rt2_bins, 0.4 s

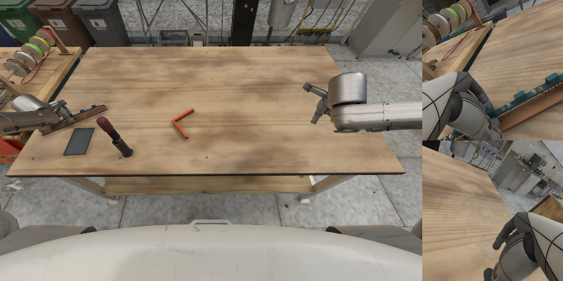R 541 -401 192, 0 0 -100, 71 -70 0, 21, tips 15 25 122, 17 77 123, 7 47 80, -11 44 71. L 671 703 19, 7 -9 -99, -81 -59 0, 0, tips 18 -40 122, 19 -60 123, 7 -49 68, -11 -46 60. Base. Head 0 58. Camera 125 1 691, 53 0 -85, 0 -100 0

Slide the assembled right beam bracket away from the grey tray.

0 128 128 128 128 128 128 204 128 128 128 128 128 128 128 128 128 128 128 128 129 128 128 128 128 128 255 128 134 130 127 123 130 128 128 128 128 128 128 128 128 128 128 128
